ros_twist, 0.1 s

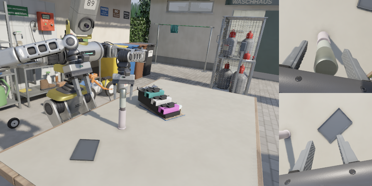R 385 -301 255, 33 0 -94, 0 -100 0, 45. L 434 -84 182, 10 -15 -98, -85 -53 0, 70. Base. Camera 963 -850 526, -46 83 -32, 86 51 7

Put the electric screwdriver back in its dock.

right_twist: {linear: {x: 0.000, y: 0.000, z: 0.000}, angular: {x: 0.00, y: 0.00, z: 0.00}}
right_gripper: {position: 0.046}
left_twist: {linear: {x: 0.000, y: 0.002, z: 0.096}, angular: {x: 0.00, y: 0.00, z: 0.00}}
left_gripper: {position: 0.070}
cmd_vel: {linear: {x: 0.000, y: 0.000}, angular: {z: 0.00}}
